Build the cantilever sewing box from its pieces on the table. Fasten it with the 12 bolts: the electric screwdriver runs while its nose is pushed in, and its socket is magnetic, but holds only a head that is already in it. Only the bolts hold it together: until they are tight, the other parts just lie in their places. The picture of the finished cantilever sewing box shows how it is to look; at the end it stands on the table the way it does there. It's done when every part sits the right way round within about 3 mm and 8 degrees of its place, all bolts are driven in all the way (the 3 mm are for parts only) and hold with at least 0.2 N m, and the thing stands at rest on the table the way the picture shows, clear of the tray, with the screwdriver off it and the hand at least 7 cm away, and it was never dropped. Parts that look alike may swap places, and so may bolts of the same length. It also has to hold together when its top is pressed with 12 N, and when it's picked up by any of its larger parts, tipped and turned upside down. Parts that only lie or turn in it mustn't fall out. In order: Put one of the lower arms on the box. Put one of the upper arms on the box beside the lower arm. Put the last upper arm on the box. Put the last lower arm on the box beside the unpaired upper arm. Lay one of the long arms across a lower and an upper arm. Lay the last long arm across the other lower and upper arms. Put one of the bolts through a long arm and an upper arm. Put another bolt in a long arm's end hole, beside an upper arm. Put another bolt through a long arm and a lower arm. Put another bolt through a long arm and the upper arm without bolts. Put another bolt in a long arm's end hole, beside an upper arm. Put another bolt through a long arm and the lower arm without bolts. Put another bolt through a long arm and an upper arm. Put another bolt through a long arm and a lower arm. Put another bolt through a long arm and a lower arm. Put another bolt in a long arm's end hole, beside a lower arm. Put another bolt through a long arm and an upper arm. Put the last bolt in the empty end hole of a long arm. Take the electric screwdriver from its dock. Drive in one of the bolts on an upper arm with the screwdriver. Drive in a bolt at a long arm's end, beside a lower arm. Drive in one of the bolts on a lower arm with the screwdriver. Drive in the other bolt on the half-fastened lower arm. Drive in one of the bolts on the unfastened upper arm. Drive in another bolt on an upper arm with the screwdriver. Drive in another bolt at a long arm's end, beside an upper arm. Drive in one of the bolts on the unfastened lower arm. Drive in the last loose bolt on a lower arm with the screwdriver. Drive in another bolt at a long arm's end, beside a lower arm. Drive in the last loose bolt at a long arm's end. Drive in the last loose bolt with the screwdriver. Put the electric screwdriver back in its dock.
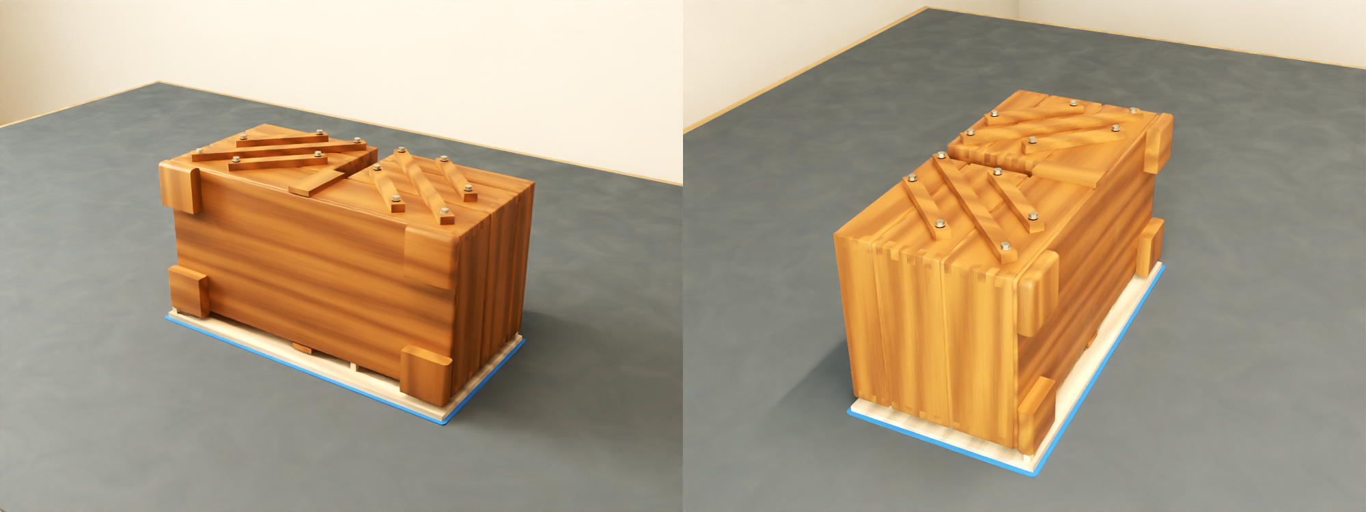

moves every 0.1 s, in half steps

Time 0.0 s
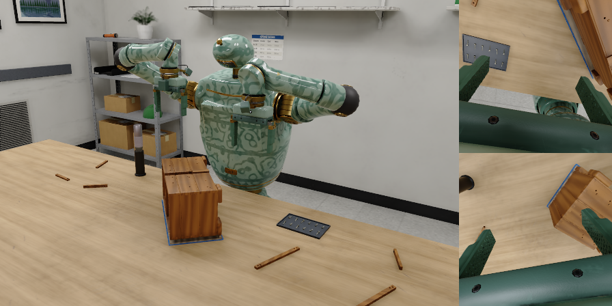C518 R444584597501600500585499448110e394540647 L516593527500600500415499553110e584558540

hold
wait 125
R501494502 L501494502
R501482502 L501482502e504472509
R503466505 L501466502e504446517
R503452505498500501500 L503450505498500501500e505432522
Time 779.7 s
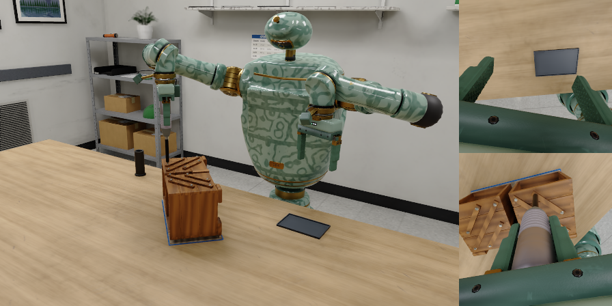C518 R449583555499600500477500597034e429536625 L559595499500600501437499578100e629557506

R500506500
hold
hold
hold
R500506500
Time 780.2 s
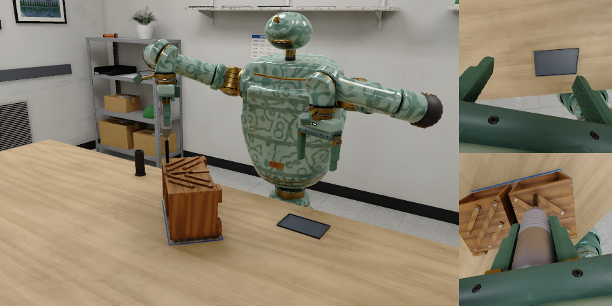C518 R449583555499600500477500597034e429536625 L559595499500600501437499578100e629557506

hold
R500506500
R500506500
hold
R500508502
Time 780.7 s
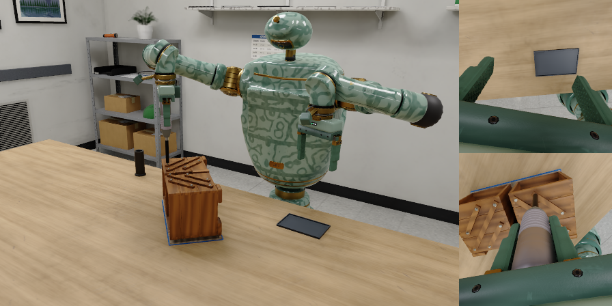C518 R449583555499600500477500597034e429537625 L559595499500600501437499578100e629557506

hold
hold
R500506500
hold
R500508500
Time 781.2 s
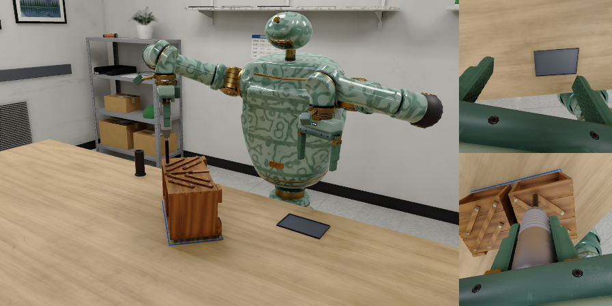C518 R449584555499600500477500597034e429537625 L559595499500600501437499578100e629557506

hold
hold
hold
hold
R500508500
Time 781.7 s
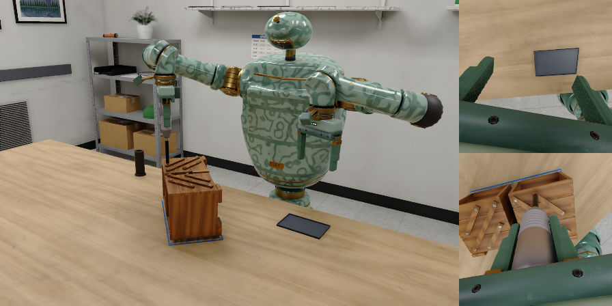C518 R449584555499600500477500597034e429537625 L559595499500600501437499578100e629557506

hold
hold
hold
hold
Re495522497
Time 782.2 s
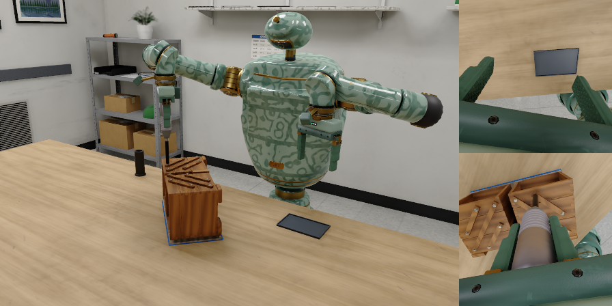C518 R449584555499600500477500597034e429537625 L559595499500600501437499578100e629557506

hold
hold
R500506502
hold
hold
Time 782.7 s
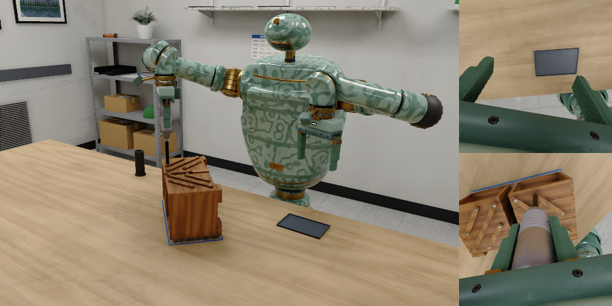C518 R449584555499600500477500597034e428540625 L559595499500600501437500578100e629558505

hold
hold
R500508500
hold
hold
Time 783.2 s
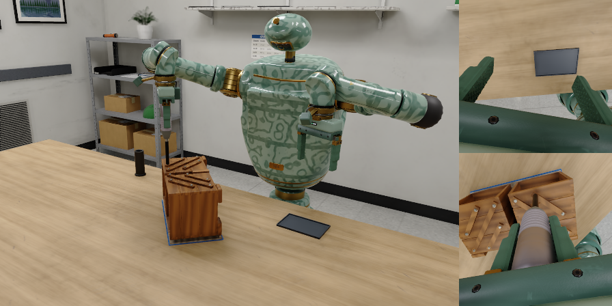C518 R449585555499600500477500597034e428540624 L559595499500600501437499578100e629558505

hold
hold
hold
R500508500
hold
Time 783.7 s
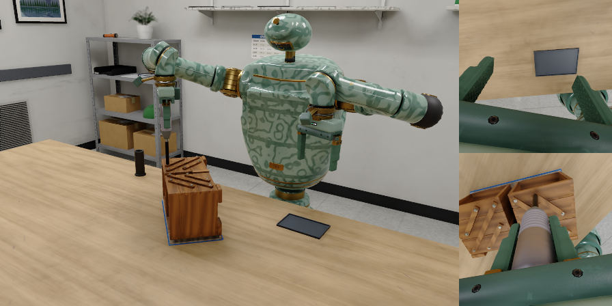C518 R449585555499600500477500597034e428540624 L559595499500600501437499578100e629558505

hold
hold
hold
R500508500500502500500
hold
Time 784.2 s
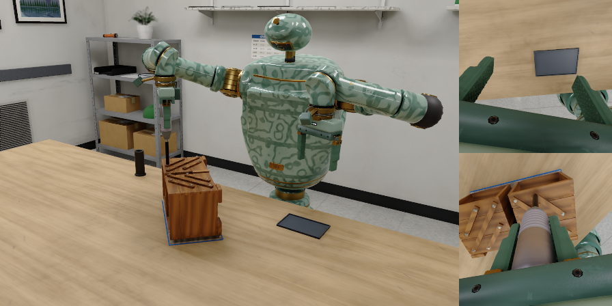C518 R449585555499600500477500597034e428540624 L559595499500600501437499578100e629558505

hold
hold
hold
hold
hold
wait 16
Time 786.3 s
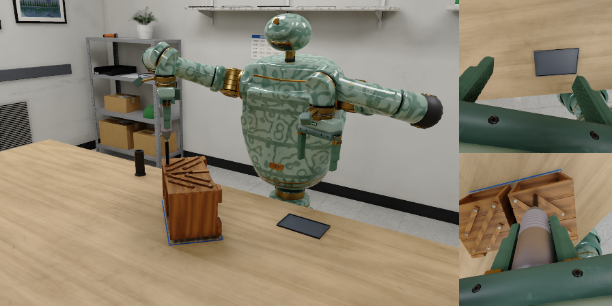C518 R449585555499600500477500597034e428540624 L559595499500600501437499578100e629558505

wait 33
R500504502
R500490502
R500474502
R497462503500500498500
R493448511497500495500
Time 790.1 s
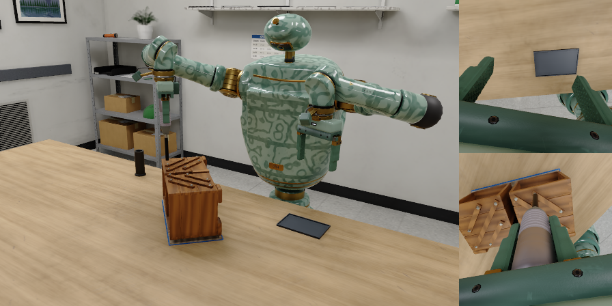C518 R448579555501600500476500597034e429538625 L559595499500600501437499578100e629558505

R478446532494500482500
R463450553491500471500
R449458568490500467500
R447466576489502471500
R448476580489504477500
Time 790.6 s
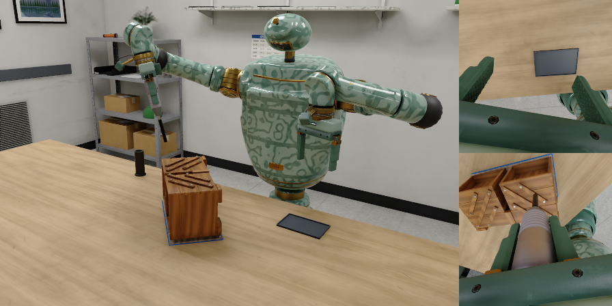C518 R437568571525596491479515597034e426540642 L559595499500600501437499578100e629558505

R449486584492506484500
R450498587493508488500
R454506590496508493500
R456512590496506499500
R458516591497506503500
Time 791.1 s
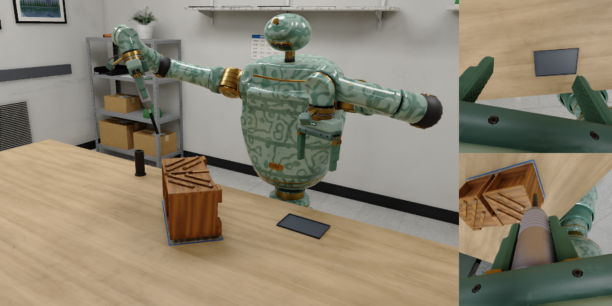C518 R424569594531594483486522597034e427549664 L559595499500600501437499578100e629558505

R461522593501506506500
R463526594503504511500
R463532592507502514500
R464538590508500516500
R464544588512496519500
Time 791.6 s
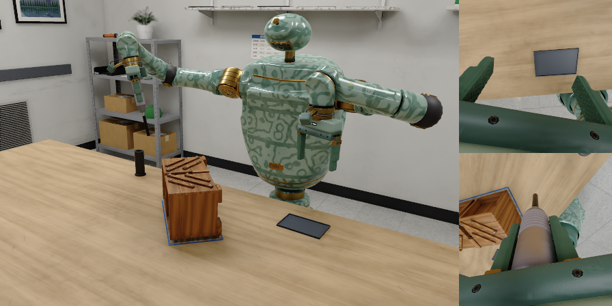C518 R413578618519597485486518598034e433560680 L559595499500600501437499578100e629558505

R465552586515494524500
R466556582518490527500e535516552
R468556575519488525500e537504552
R479556555514490518500e531500540
R489558530509496513500e526504531 Le499508496
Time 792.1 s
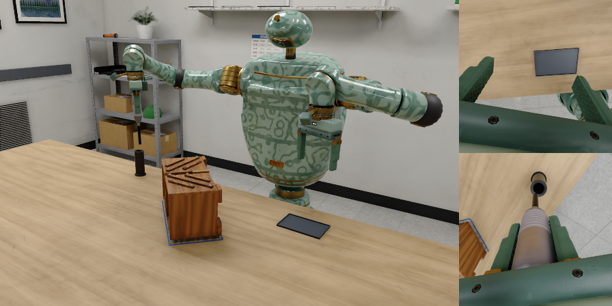C518 R406594636500600499477501597034e442565692 L559595499500600501437500578100e629557506

R493552511
R497548503
R500548500
R502556500
R500560498
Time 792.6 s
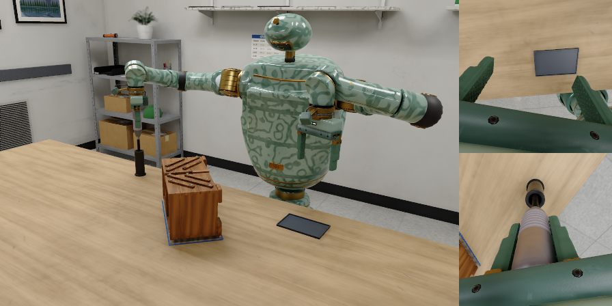C518 R405609637499600500477500597034e445568696 L559595499500600501437500578100e629558505

R501562496
R502558500
R503552503
R501538502
R502524500e502512500
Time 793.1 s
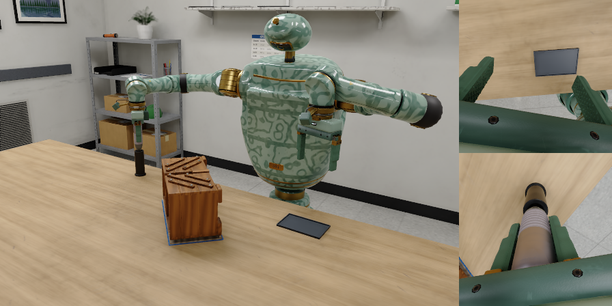C518 R405623637499600500477500597034e446571697 L559595499500600501437500578100e629558505

R502516500
R502512500
hold
R502500500
hold
hold
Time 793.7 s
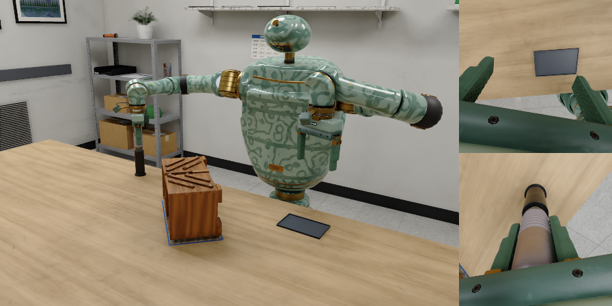C518 R405625637498600500477499597034e446572697 L559595499500600501437500578100e629558505

hold
R502500500
hold
R502500500
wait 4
R502502500500500500515
R502502500500500500508
R500500500500500498519
hold
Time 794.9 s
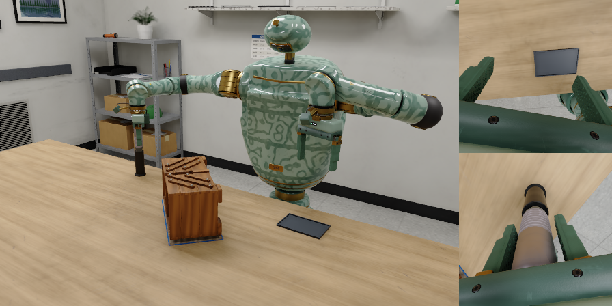C518 R405626637499600501477499597058e446572697 L559595499500600501437499578100e629558505

hold
hold
R500494500
R500480500
R500462502500500500503
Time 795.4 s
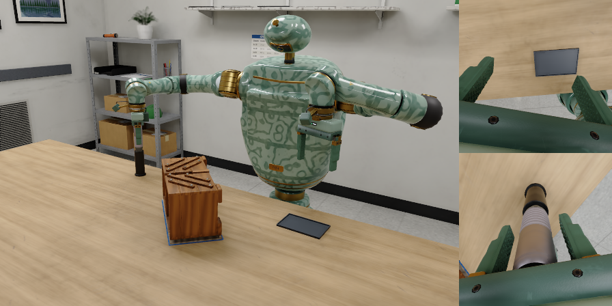C518 R405623637499600501477499597059e446571697 L559595499500600501437500578100e629558505

R501444502
R501430502500498500504
R501424502
R502424500500500500503e492488492
R502432499
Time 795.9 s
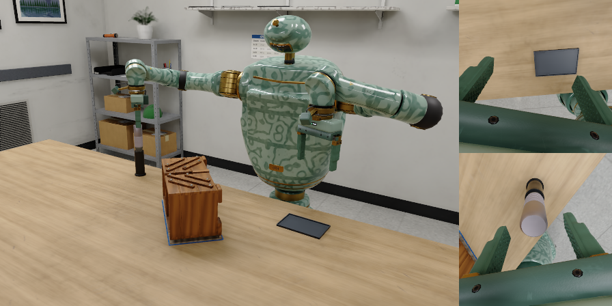C518 R405604637498600500476500597068e445567696 L559595499500600501437500578100e629558505

R500446498
R500464500
R500478500
hold
R500498500500500500505
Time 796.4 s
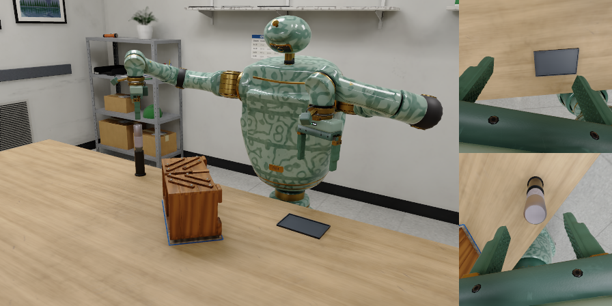C518 R405597637499600500476499597068e443565695 L559595499500600501437500578100e629558505

hold
R501498502500500500497
hold
R500500500
hold
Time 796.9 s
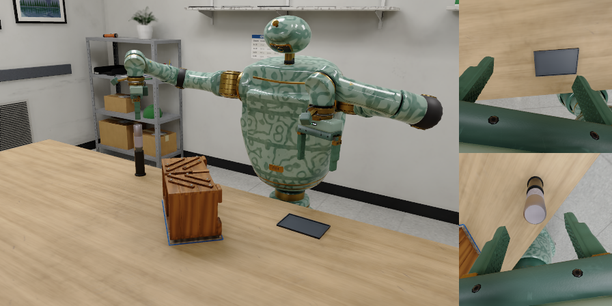C518 R405597637499600500476499597070e443565695 L559595499500600501437500578100e629558505

hold
hold
hold
hold
hold
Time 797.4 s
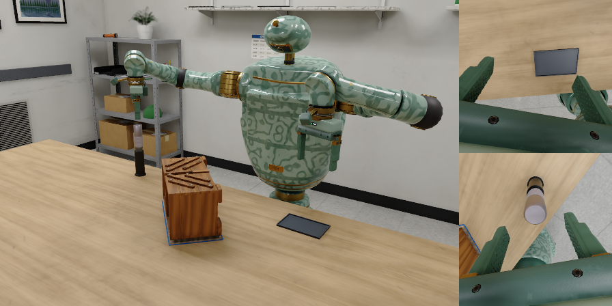C518 R405597637499600500476499597070e443565695 L559595499500600501437500578100e629558505

hold
hold
hold
hold
hold
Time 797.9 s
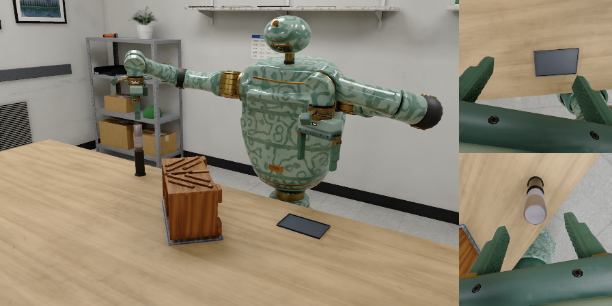C518 R405597637499600500476499597070e443565695 L559595499500600501437500578100e629558505

done
